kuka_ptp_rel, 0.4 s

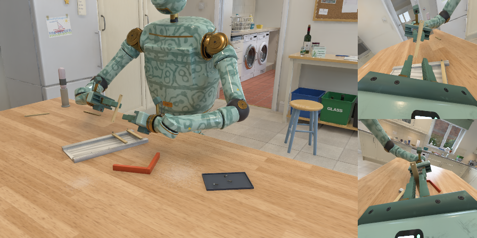R joints 43 32 -45 96 143 -58 85, 480 -7 913, -1 100 -1, 87 1 49, 11. L joints 42 37 -42 88 150 -69 79, 501 78 877, 0 -100 -8, -84 4 -55, 25. Torso joints 248. Base. Camera 1313 918 1286, -76 -56 -33, -59 80 1

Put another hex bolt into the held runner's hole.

R: PTP_REL {A1 -0.63, A2 0.59, A3 0.74, A4 0.10, A5 0.95, A6 -0.80, A7 -0.70}
R: GRIP(0.0)
L: PTP_REL {A1 4.77, A2 11.64, A3 -0.03, A4 2.12, A5 -3.55, A6 -9.24, A7 0.32}
L: GRIP(22.0)
